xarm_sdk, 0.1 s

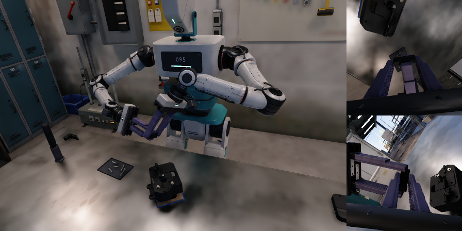R 474 -7 229, 31 94 -14, 40 -26 -88, 19. L 468 2 234, 31 -49 -81, 86 -21 46, 51. Base. Camera 1071 412 703, -78 -40 -48, -41 91 -9
right.set_servo_cartesian([474.4, -7.4, 228.9, -99.3, -27.1, -13.7])
right.set_gripper_position(126)
left.set_servo_cartesian([468.2, 1.7, 234.4, 150.4, 21.0, 64.5])
left.set_gripper_position(338)
base.move(0.0, 0.0, 0.0)

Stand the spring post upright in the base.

right.set_servo_cartesian([474.4, -7.4, 228.9, -99.2, -27.1, -14.0])
right.set_gripper_position(225)
left.set_servo_cartesian([468.4, 1.8, 234.3, 150.4, 21.0, 64.9])
left.set_gripper_position(301)
